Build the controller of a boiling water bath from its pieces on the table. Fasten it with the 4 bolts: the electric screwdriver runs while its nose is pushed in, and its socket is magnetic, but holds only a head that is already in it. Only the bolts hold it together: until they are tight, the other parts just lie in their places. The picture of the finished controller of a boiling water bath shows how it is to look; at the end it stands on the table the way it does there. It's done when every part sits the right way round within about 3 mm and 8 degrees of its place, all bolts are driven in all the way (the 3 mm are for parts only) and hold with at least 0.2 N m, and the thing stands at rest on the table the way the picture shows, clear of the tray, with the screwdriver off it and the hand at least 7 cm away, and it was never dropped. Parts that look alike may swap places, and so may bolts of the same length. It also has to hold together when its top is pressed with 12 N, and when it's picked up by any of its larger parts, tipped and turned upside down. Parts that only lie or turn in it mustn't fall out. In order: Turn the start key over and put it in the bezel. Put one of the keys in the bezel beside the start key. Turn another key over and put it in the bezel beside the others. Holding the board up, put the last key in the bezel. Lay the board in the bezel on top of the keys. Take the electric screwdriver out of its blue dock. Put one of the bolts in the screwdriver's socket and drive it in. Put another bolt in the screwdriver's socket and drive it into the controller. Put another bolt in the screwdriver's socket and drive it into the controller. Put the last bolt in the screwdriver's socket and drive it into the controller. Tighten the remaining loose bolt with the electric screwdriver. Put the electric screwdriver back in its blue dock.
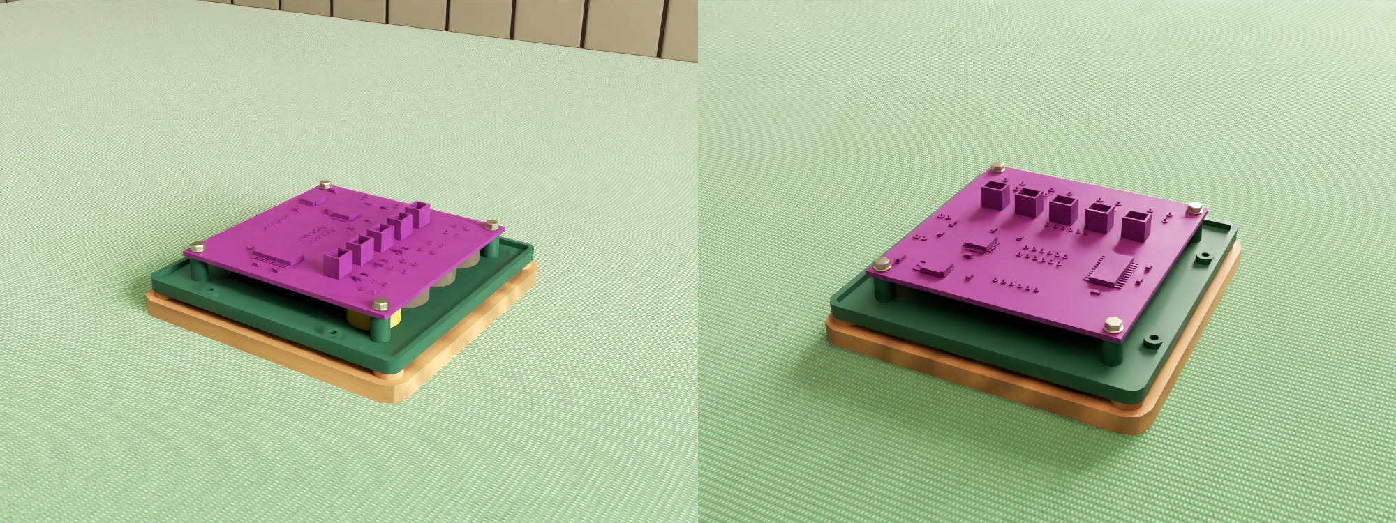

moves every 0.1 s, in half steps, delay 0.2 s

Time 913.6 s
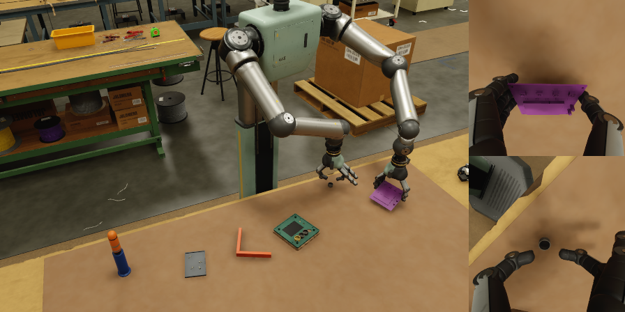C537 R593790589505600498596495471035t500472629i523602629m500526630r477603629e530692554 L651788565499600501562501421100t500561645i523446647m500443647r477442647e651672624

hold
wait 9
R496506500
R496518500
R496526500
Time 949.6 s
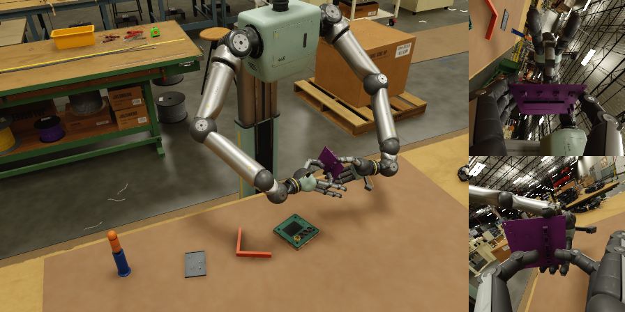C537 R574735537585500553549539422021t500480629i523600631m500519631r477602629e461689545 L581736540404483478524407471099t500561645i523447647m500444647r477442647e636691624

R516498514
R507498509
R503500506
hold
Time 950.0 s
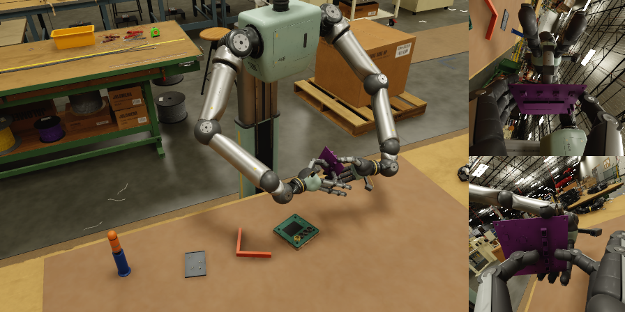C537 R578735540584499554550539423021t500480629i523600631m500519631r477602629e464691546 L581736540404483478524407471099t500561645i523447647m500444647r477442647e636691624

hold
Rt500504500i500502498m500497500
Rt500505500m500495500
Rt500501500m500499500
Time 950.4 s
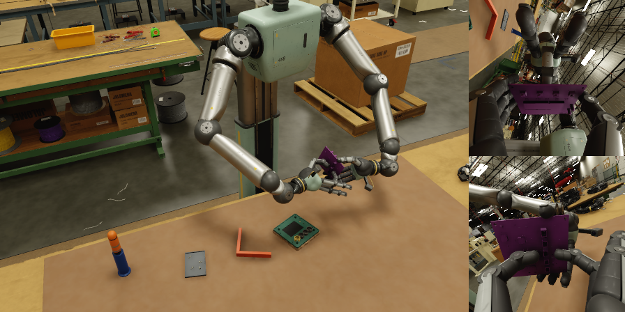C537 R579736540584499554550539423021t500480629i523600631m500519631r477602629e464691546 L581736540404483478524407471099t500561645i523447647m500444647r477442647e636691624

Rt500502499i500502498m500496498r500498502
Rt500504498i500499501m500494497r500494505
Ri500495504m500492497r500494505
Rt500504498i500494505r500494505
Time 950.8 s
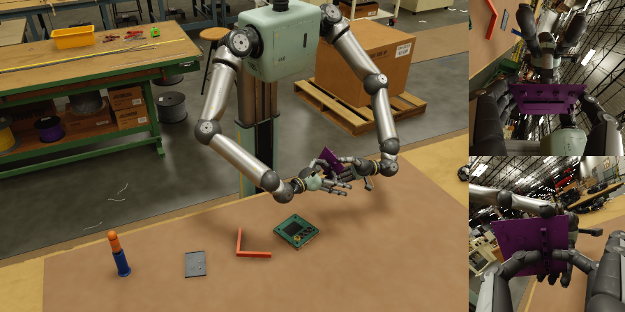C537 R579736540584499554550539423014t500483628i523599633m500514630r477602630e464691546 L581736540404483478524407471099t500561645i523447647m500444647r477442647e636691624

Rt500504499i500494505m500496499r500494505
R502498504t500499502i500505495m500505503r500506495
R505498506i500509492r500506495
R505498506t500497502i500508493r500505496 Lm500506501
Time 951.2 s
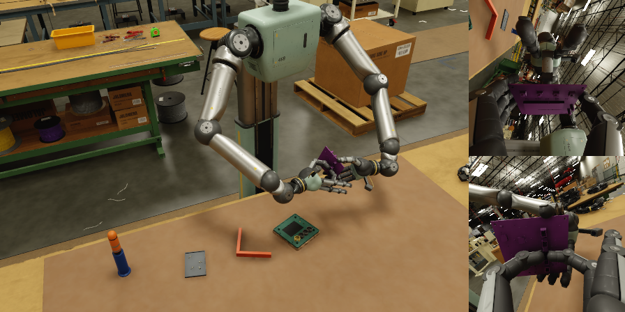C537 R579736540584499554550539423003t500487627i523593638m500508628r477595636e464691546 L581736540404483478524407471099t500561645i523447647m500444647r477442647e636691624

Ri500505496r500503497
Lr500510501
Rt500504500m500497500r500502498
Rt500506500m500495500
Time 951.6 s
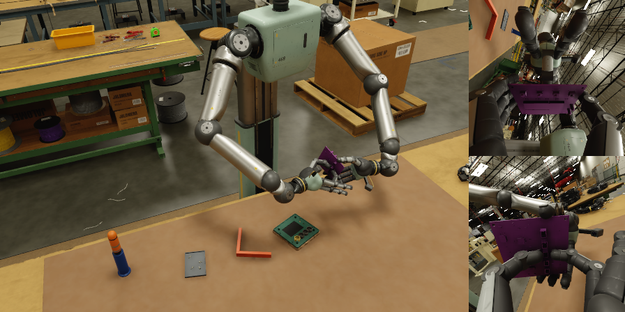C537 R579736540584499554550539423011t500485629i523602630m500513630r477600631e464692546 L581736540404483478524407471099t500561645i523447647m500444647r477442647e636691624

Rm500495500
Rt500499500m500495500 Li500501500
Rt500500499m500498499
Rt500503498i500497502m500496497r500501499
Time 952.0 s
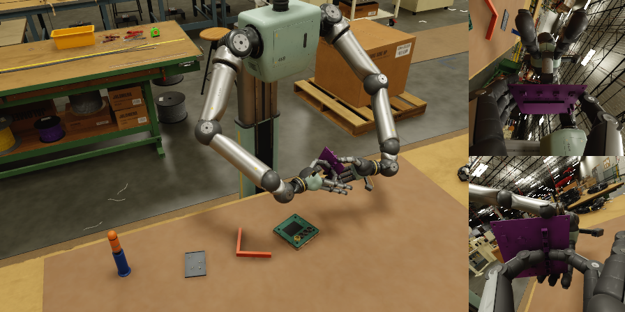C537 R579736540584499554550539423004t500488630i523602629m500510631r477600632e464692546 L581736540404483478524407471099t500561645i523447647m500444647r477442647e636691624

R502498504t500506496i500494505m500494495r500497502 Lt500489501
Ri500494505m500493496r500494505
Rt500506497i500494505r500494505
Ri500494505r500496503
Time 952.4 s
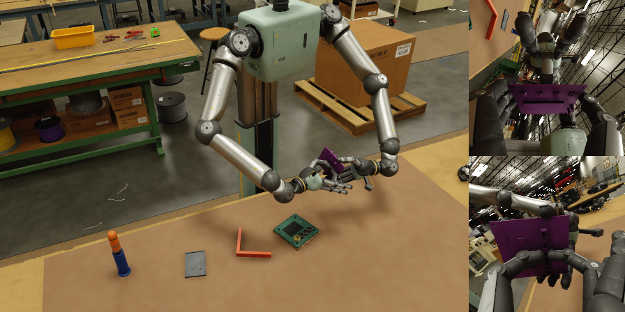C537 R579736540584499554550539423003t500488629i523598633m500509630r477596635e464692546 L581736540404483478524407471099t500561645i523447647m500444647r477442647e636691624

Ri500493505r500496502
Ri500493504r500497502
Ri500495503r500497502
Ri500494503r500495503
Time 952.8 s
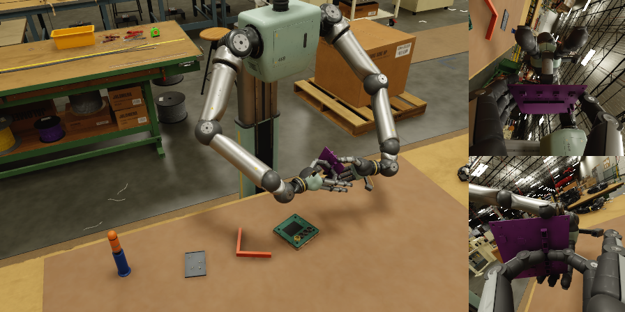C537 R579736540584499554550539423003t500488628i523591639m500509630r477590639e464692546 L581736540404483478524407471099t500561645i523447647m500444647r477442647e636691624

Ri500493504r500497502
Rr500498501
Ri500495502r500498501
hold
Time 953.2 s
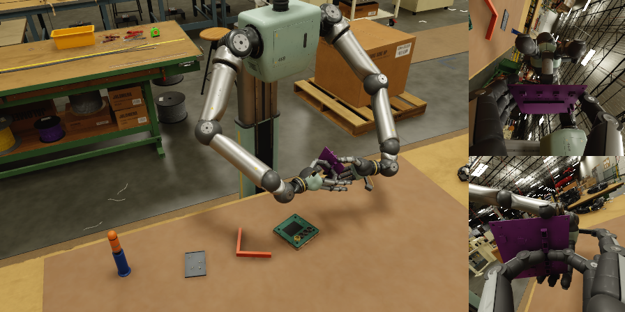C537 R579736540584499554550539423003t500488629i523583643m500509630r477586642e464692546 L581736540404483478524407471099t500561645i523447647m500444647r477442647e636691624

Ri500497501r500498501 Lt500493501m500504501r500506501
Rr500498501 Lt500498500i500501500m500501500r500502500
Lt500501500i500499500m500499500r500499500
Rr500498501
Lt500501500i500498500m500499500r500499500
Rr500498501 Li500498500m500499500r500499500
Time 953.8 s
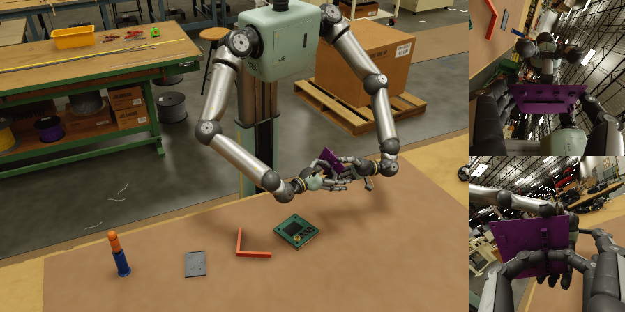C537 R579736540584499554550539423003t500488629i523578645m500509630r477583643e464692546 L581736540404483478524407471102t500562645i523447647m500443647r477441647e636691624

Lt500503500i500496500m500496500r500496500
Lt500506500i500490500m500493500r500493500
Rr500499500 Lt500507500i500488500m500491500r500492500
Lt500504500r500495500
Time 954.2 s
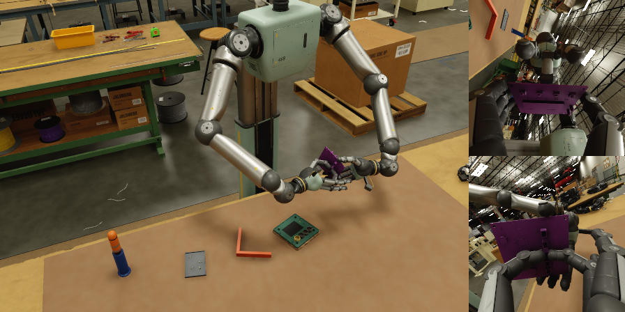C537 R579736540584499554550539423003t500488629i523578645m500509630r477581644e464692546 L581736540404483478524407471107t500565645i523443647m500440647r477438647e636691624

Rr500499500 Lr500499500
Rr500497501
hold
hold
hold
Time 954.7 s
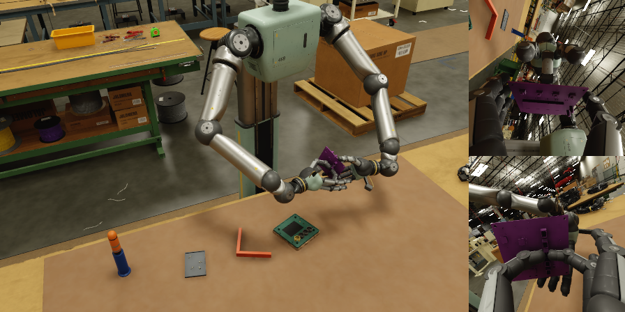C537 R579736540584499554550539423003t500488629i523578645m500509630r477578645e464692546 L581736540404483478524407471120t500570645i523432647m500432647r477432647e636691624

hold
hold
hold
hold
hold
Rt500504498
hold
hold
Rm500493496
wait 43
R494498499 L511500507
R483498492 L527502511
R477500488496500502500 L544504515
R477506488492500505500 L550502519
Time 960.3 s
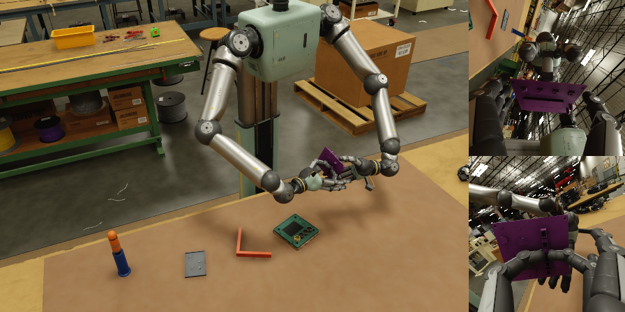C537 R578736540584499554550539423003t500488629i523578645m500509630r477578645e464691546 L583737540404483478524407471120t500570645i523432647m500432647r477432647e636691624

R476516486481500512500 L559502528
R474530483470500523500 L569502541
R470538479459500533500 L572500549
R465546478454498537500 L570498549
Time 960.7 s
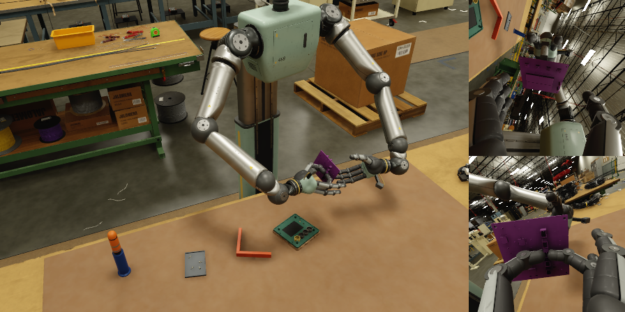C537 R574738537584507554548536420003t500488629i523578645m500509630r477578645e461688544 L593738543404483478524407471120t500570645i523432647m500432647r477432647e638690626

R463550476450494540500 L555496540
R463552476452492539500e501458476 L535496528
R465552474452490541500 L518498516
R465554476454488543500
